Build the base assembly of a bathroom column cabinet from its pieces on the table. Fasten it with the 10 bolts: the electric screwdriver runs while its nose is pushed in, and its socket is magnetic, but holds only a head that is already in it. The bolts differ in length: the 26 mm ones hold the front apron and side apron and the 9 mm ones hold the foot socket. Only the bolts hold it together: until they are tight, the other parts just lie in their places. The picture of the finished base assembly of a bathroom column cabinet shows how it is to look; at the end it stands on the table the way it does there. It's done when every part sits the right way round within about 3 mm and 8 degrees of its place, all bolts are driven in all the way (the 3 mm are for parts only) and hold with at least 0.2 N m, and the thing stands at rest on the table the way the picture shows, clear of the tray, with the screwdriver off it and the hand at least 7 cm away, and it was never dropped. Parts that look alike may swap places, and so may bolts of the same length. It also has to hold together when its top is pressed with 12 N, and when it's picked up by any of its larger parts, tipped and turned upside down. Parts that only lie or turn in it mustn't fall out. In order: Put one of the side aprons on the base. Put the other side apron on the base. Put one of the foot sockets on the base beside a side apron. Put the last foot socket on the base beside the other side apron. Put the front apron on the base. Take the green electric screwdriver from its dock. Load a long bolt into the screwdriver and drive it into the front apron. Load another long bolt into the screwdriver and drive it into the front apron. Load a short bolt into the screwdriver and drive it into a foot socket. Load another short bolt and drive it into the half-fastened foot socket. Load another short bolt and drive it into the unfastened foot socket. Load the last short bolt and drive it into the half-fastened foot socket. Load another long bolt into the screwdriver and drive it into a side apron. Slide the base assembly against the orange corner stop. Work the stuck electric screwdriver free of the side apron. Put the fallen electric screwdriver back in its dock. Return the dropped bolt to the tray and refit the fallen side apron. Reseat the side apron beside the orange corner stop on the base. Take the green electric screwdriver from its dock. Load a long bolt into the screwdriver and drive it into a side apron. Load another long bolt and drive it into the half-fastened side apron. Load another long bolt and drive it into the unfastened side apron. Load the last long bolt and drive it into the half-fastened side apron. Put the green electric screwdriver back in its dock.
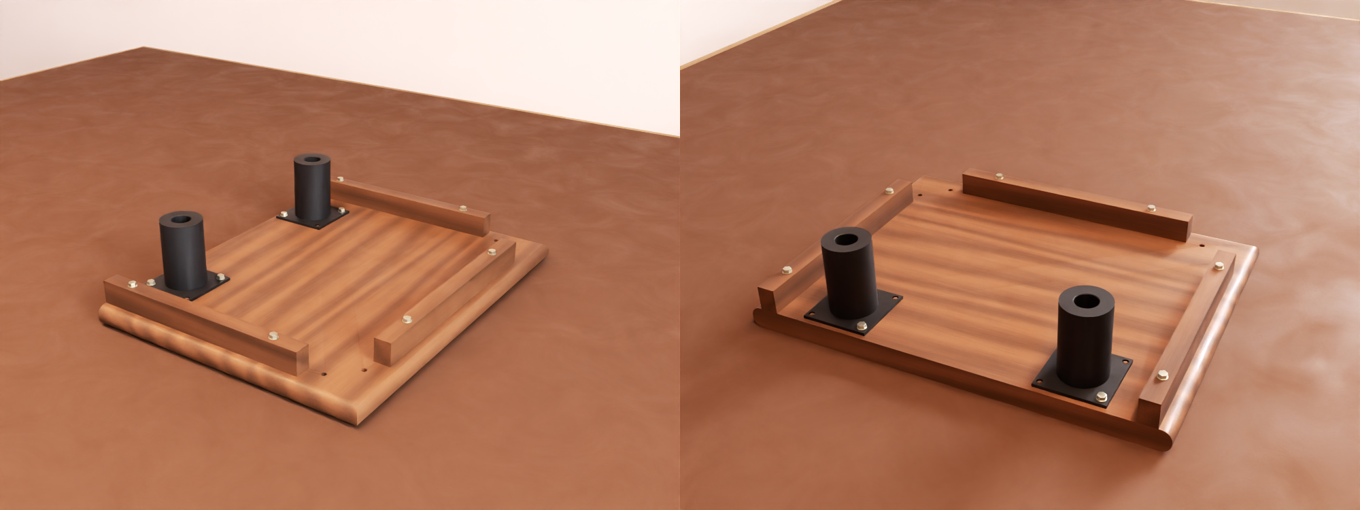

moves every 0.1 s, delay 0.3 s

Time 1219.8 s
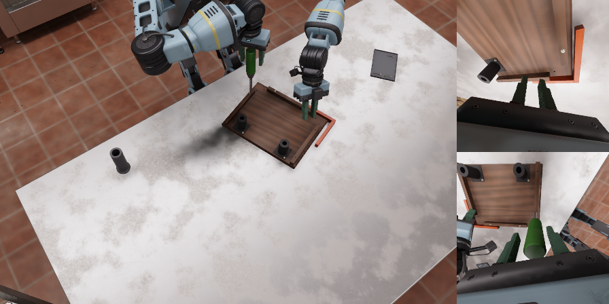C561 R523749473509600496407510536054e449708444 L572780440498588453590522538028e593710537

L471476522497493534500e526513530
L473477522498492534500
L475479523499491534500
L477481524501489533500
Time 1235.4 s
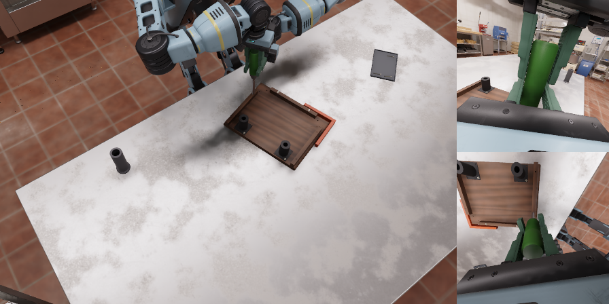C561 R525749473505600499407505536033e452708444 L522754466463502407407504537033e606740558

R504502498498500497500 L503500498
R504502498499500497500 L503500498500499501500
R504502498
hold
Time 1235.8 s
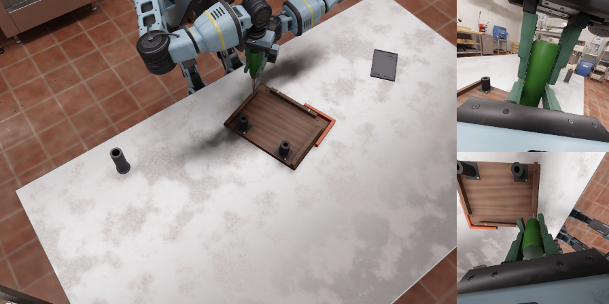C561 R525749472504600499407504536033e453708444 L522754466463502407407504537033e607741558

R504502498498501497500 L502500499
hold
R503502498
hold
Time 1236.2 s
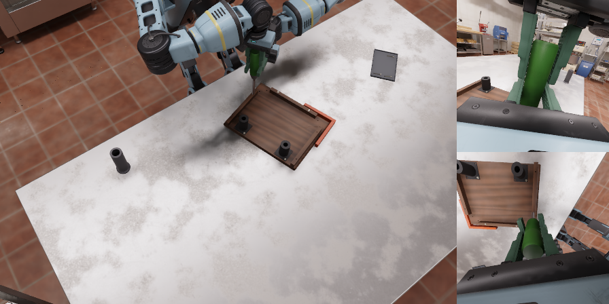C561 R525749472504600499407504536033e453708444 L522754466464502407407503536033e607741558

hold
hold
hold
hold
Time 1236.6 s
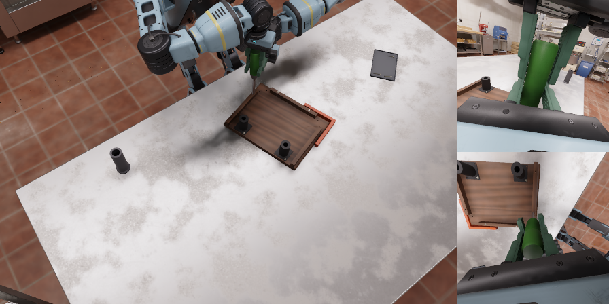C561 R525749472503600499407504536033e453708444 L523754466464501407407503536033e607741558

hold
hold
hold
hold
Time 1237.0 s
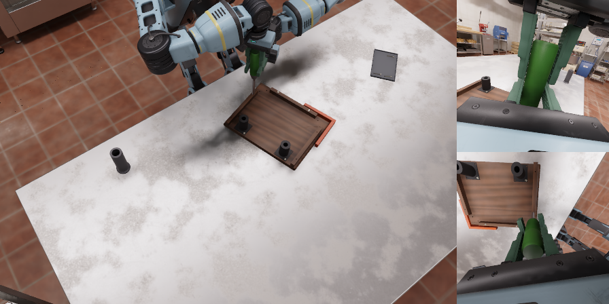C561 R525749472504600499407504536033e453708444 L522754466464501407407503536033e607741558

hold
hold
hold
hold
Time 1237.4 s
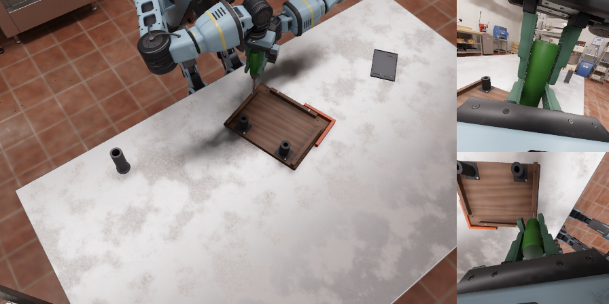C561 R525749472504600499407504536033e453708444 L523754466464501407407503536033e606741558

R504502498499500497500 L503501498501500501500
R504502498499500498500
R504503498499500498500 L504501498
R504503498499500499500 L504501498501500502500
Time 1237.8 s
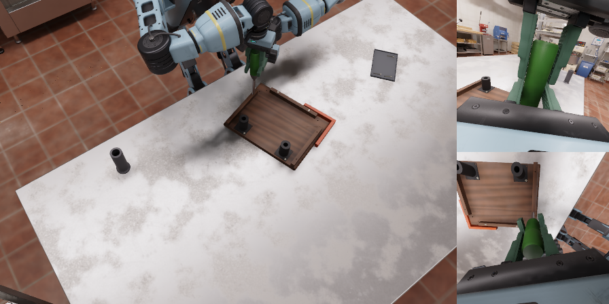C561 R525749472503600499407504536033e453708444 L523754466464501407407503536033e607741558

R505503498 L505502497
R504504498500500499500
hold
R504503499 L504501497501500502500
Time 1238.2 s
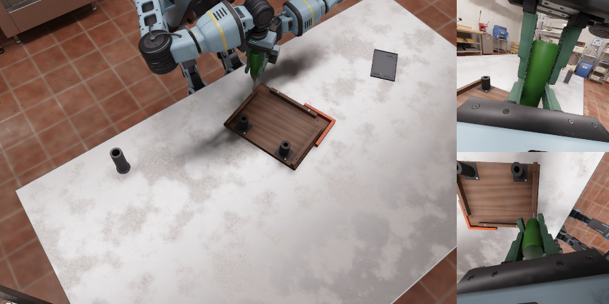C561 R526749472502600499407502537033e454708445 L523754466463501407407502537033e607742559

hold
hold
hold
hold
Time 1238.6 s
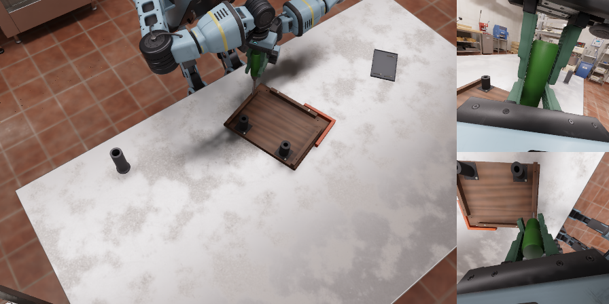C561 R526749472502600500407502537033e455708445 L523755465463501407407501537033e607742559

hold
hold
hold
hold
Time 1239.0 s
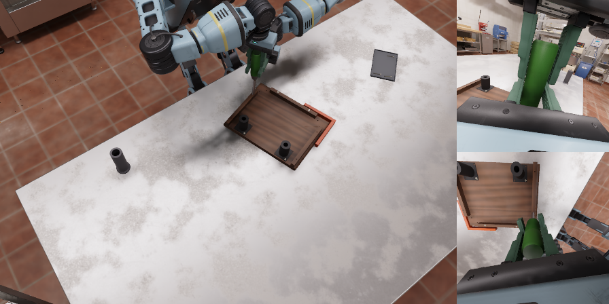C561 R526749472502600500407502537033e455708445 L523755465463501407407501537033e607742559

hold
hold
hold
L504501498
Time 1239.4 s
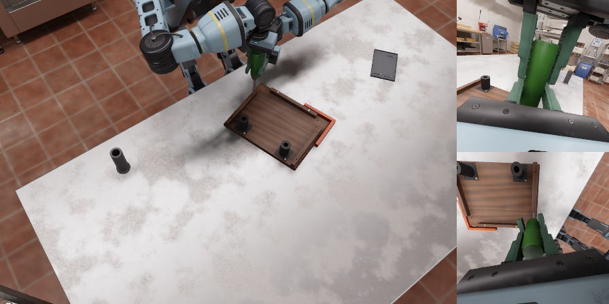C561 R526749472501600500407501537033e455708445 L523755465463501407407501537033e607742559

hold
hold
hold
R504503499500499499500 L505501497
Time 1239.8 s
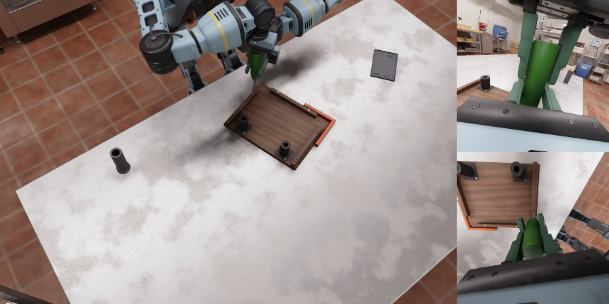C561 R526749472502600500407502537033e455708445 L523755465463501407407501537033e607742559

R505503498500499500500 L506502497
R506504498500500501500 L507502497501500502500
R507504497501500501500 L507502497502500502500
R507504497 L507502497
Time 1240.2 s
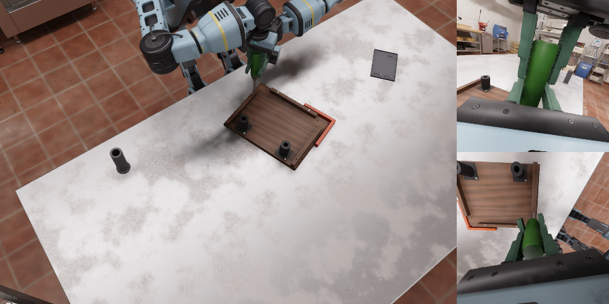C561 R526749472501600500407501537033e455708445 L523755465463501407407501537033e607742559

R507505497500499501500 L506502497501499502500
R507505497 L506502497
R506505498500500501500 L505502497501500502500
R506505498
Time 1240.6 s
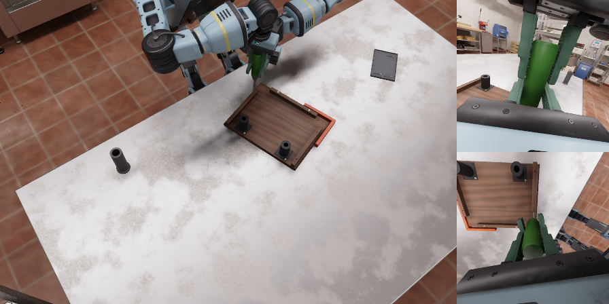C561 R527749472500600500407499537033e457708445 L524755465463501407407499537033e607742560

hold
hold
hold
hold
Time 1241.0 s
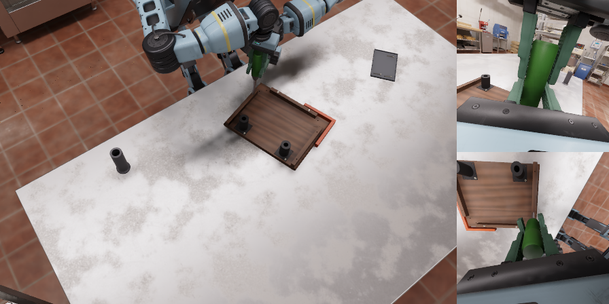C561 R527749472499600501407499537033e457708445 L524755465463501407407498537033e607743560

hold
hold
hold
hold
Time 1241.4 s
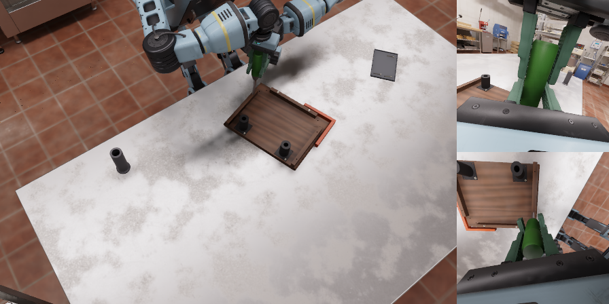C561 R527749472499600501407499537033e457708445 L524755465463501407407498537033e607743560

hold
R506505498
hold
hold
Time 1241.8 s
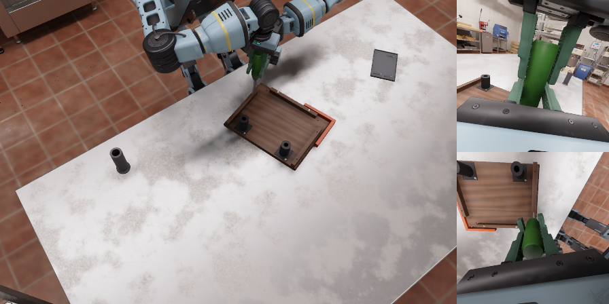C561 R527749472499600500407499537033e457708445 L524755465463501407407498537033e607743560

hold
hold
R507506497501500501500 L506503497
R508506497501500502500 L507503497
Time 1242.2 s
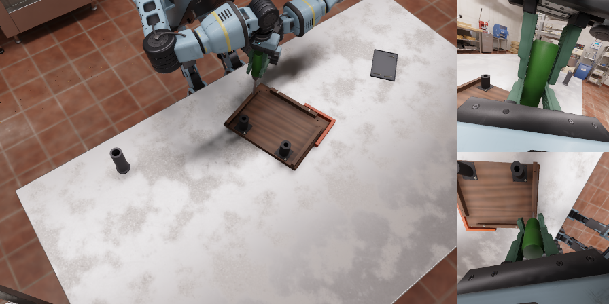C561 R527749472499600501407499537033e457708445 L524755465463501407407498537033e607743560

R508506496 L508504496501500502500
R508507496501500503500 L508504496501499503500
R509508496 L508505496
R509508496501500503500 L509505496502500503500
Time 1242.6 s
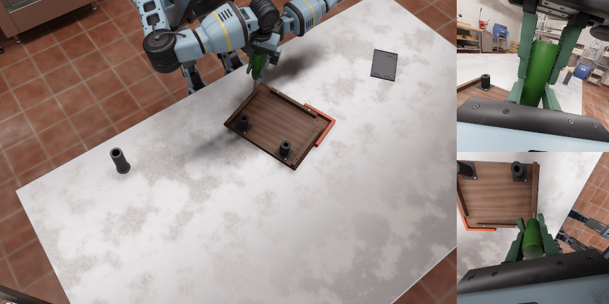C561 R527749472498600501407498537033e458708445 L524755465463501407407498537033e607743560

hold
hold
hold
R507508496
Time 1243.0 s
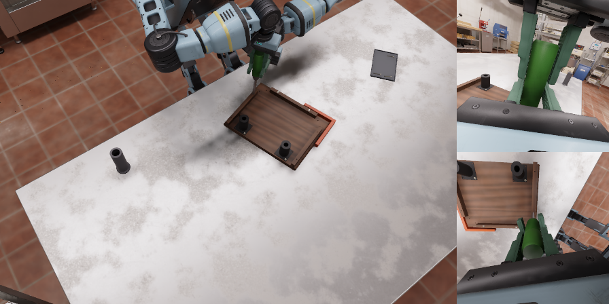C561 R528749471497600501407497537033e459708446 L525755465463501407407496537033e607743561

L507504497501499501500
hold
R507507496501500502500
hold
hold
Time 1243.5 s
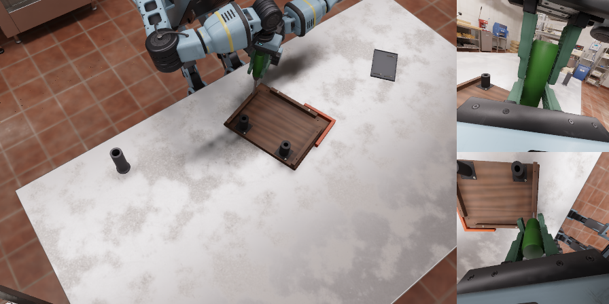C561 R528749471496600502407496536033e459708446 L525755465463501407407496537033e607743561

hold
hold
hold
hold
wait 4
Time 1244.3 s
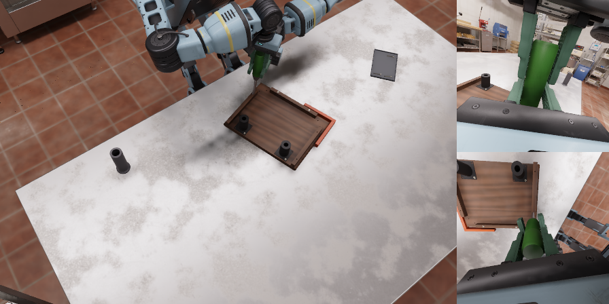C561 R528749471496600501407496536033e459708446 L525755465463501407407496537033e607743561

R507508496 L508505497
R508509496501500503500 L509506496502499502500
R509509495 L510506496
R509510495502500503500 L510506496502499503500
R509510495502500504500 L510506496
R509510495 L510506496
hold
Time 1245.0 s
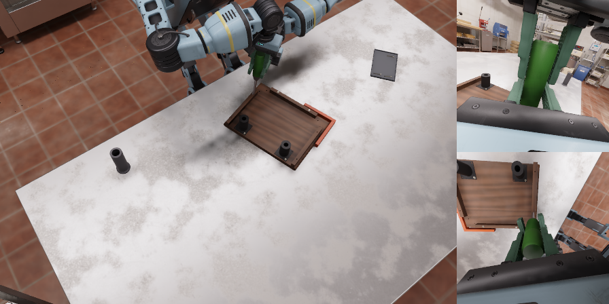C561 R529749471496600502407495536033e460708446 L525755465463501407407495537033e607743561

hold
hold
hold
hold
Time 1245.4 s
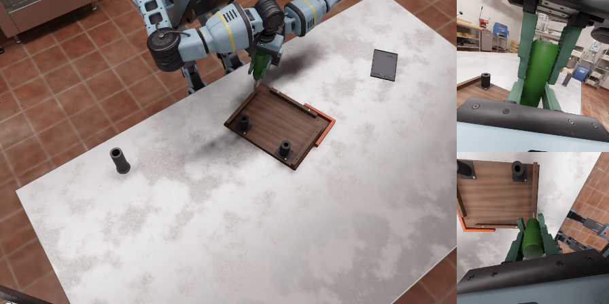C561 R529749471495600502407495536033e460708446 L526755465463501407407494537033e607743561

hold
hold
hold
hold
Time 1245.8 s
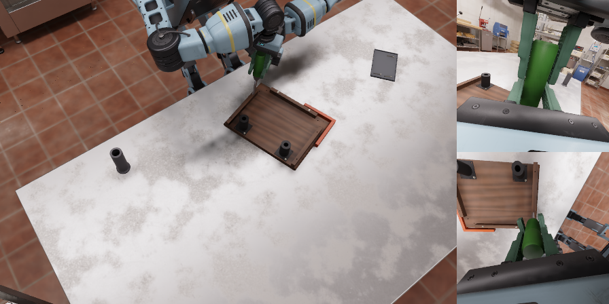C561 R529749471495600502407495536033e460708446 L526755465463501407407494537033e607744562

hold
hold
hold
hold
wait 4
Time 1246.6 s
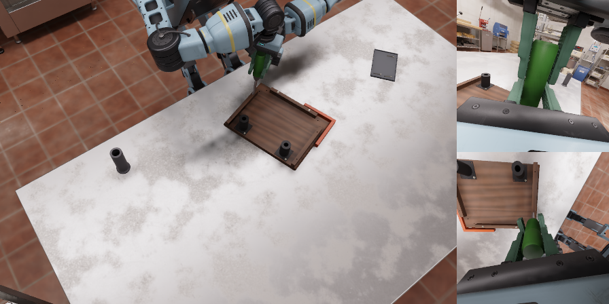C561 R529749471495600502407495536033e460708446 L526755465463501407407494537033e607744561

hold
hold
hold
hold
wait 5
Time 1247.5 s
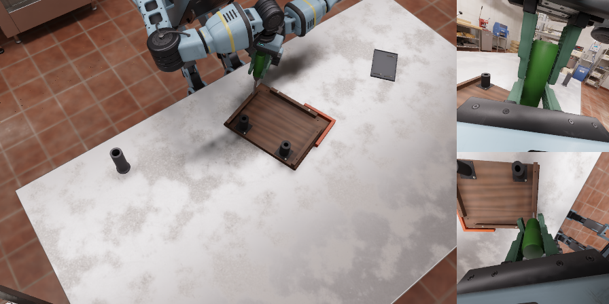C561 R529749471495600502407495536033e460708446 L526755465463501407407494537033e607744562

hold
hold
hold
hold
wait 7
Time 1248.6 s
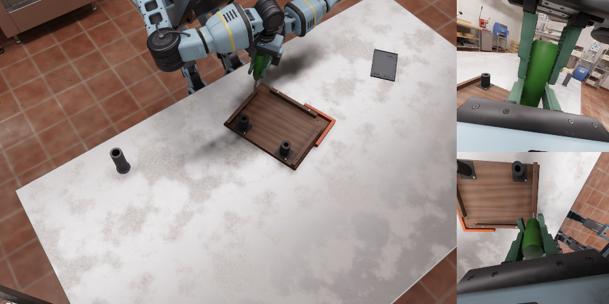C561 R529749471495600502407495536033e460708446 L526755465463501407407494537033e607744562

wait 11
L510507496
R508511495
L511508496
R508511496 L512508495
R508511496502500504500 L512509495
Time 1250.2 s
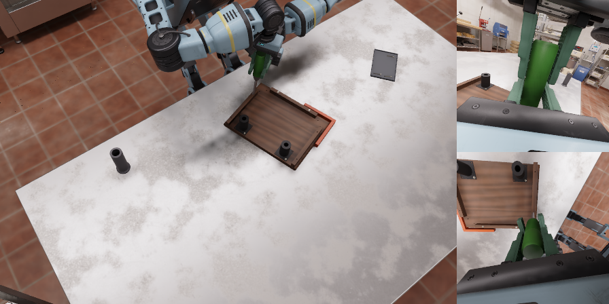C561 R529750471495600502407495536033e460708446 L526755465463500407407494537033e607744562

hold
R508511496 L512510494
hold
hold
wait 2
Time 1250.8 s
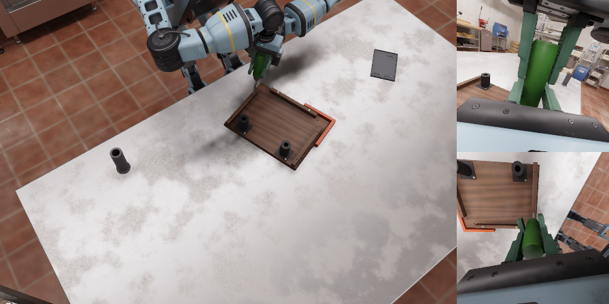C561 R529750471495600502407495536033e460708446 L526755465463500407407494537033e607744562

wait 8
L513510494502499502500
hold
hold
hold
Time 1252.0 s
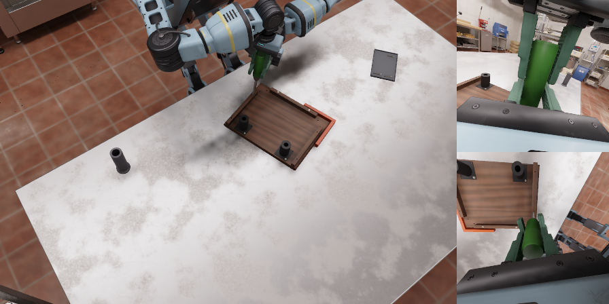C561 R529750471495600501407495536033e460708446 L526755465462500407407494537033e607744562

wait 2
R508512496
R509512496503500505500 L513511493
R509513495 L514511493
L514512493
R509514495 L515513493503498502500
R509514495503500505500 L515513492
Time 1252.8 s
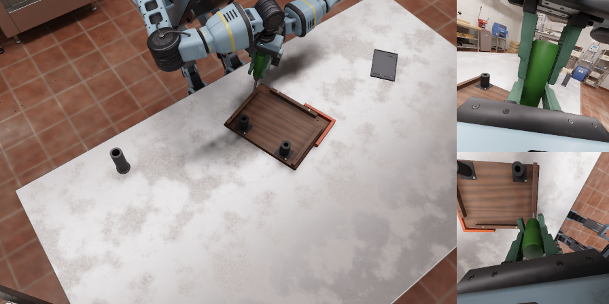C561 R529750471495600501407495536033e461708446 L526755465462500407408494538033e607744562

L515514492
hold
hold
hold
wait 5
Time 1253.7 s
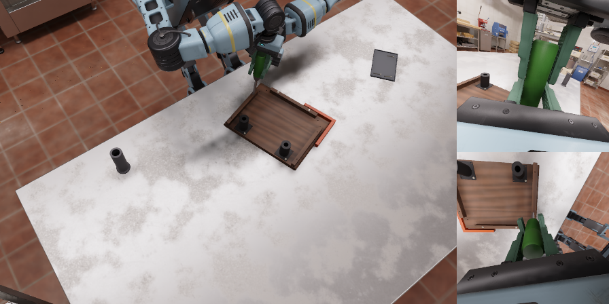C561 R529750471494600502407494536033e461708446 L526755464462500407408494538033e607745562

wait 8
R509515495
R509515495503500505500 L516514492503498503500
R509516495 L517515492
hold
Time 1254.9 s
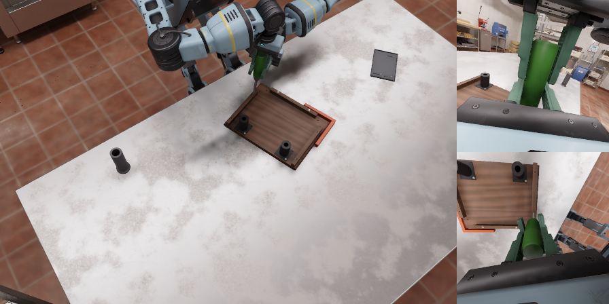C561 R529750471494600502407494536033e461708446 L526755464462500407408494538033e607745562

R510517495503500505500e509501503 L518516492
R510517495503500506500 L519517492503498503500
hold
Re508503502
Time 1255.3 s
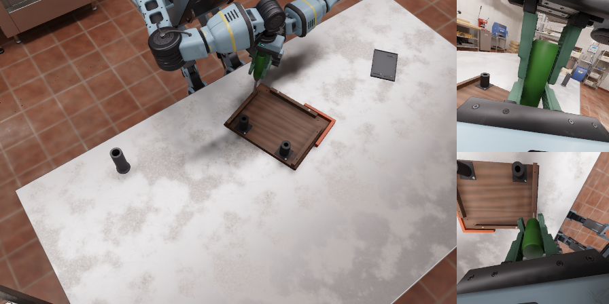C561 R529750471494600502407494537033e461707447 L526755464462500407408493538033e607745563

hold
hold
hold
hold
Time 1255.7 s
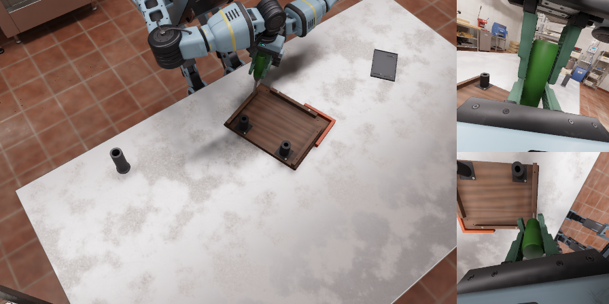C561 R529750471493600502407493537033e462706447 L526755464462499407408493538033e607745563

hold
hold
hold
hold
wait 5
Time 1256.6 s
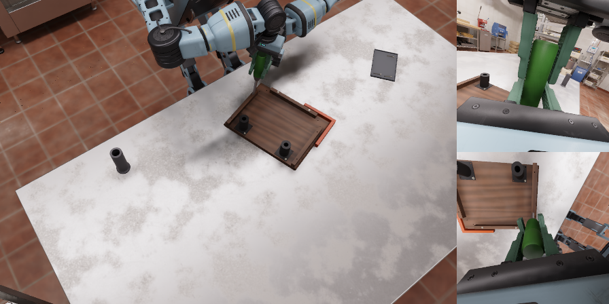C561 R529750471493600502407493537033e462706447 L526755464462499407408493538033e607745563

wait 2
R510517494 L519517492504498503500
R511517494 L520518491
R511517494 L521518491
R512517493503500505500 L522519490504498503500
R513517493504500506500 L523519490504498504500
hold
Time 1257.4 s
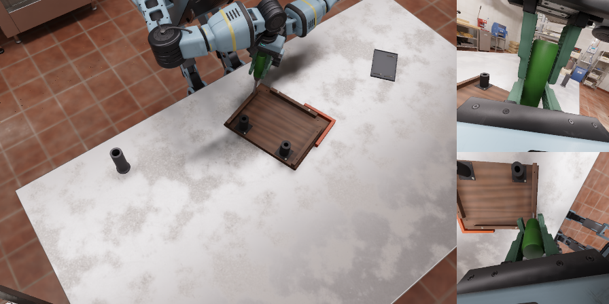C561 R529750471493600502407493537033e462706447 L526755464462499408408493538033e607746563

R511517495503499505500 L522519491
R509517496
L519519493
hold
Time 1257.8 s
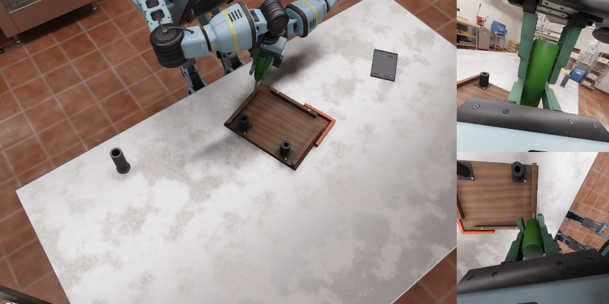C561 R531750470490599504408490537033e464706447 L527755464461500408408489539033e608746564

hold
hold
hold
hold
hold
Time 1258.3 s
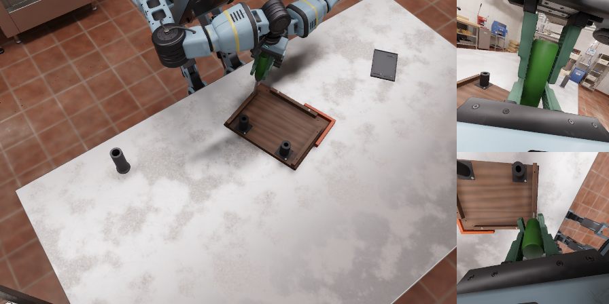C561 R531750470490599503408490537033e464706448 L527755464462499408408489538033e607746564

hold
hold
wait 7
R508517495 L520520492503498501500
R509517495503500504500 L520520492
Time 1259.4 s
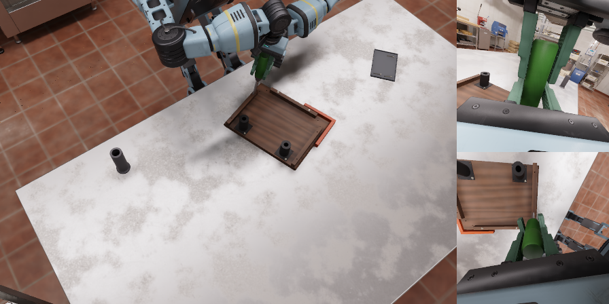C561 R531750470490599503408489537033e464706448 L528755464462499408408489538033e607746564

R509518495 L520520491504498501500
R509518495503499504500 L520521491
R509518495 L521521491503497501500
L521521492
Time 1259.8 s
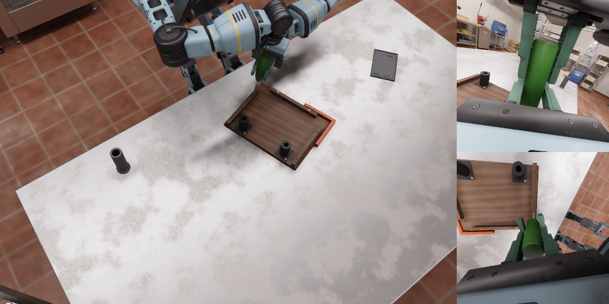C561 R532750470488599504408488537033e465706448 L528755463461499408409487538033e608746564

R508518496
hold
hold
hold
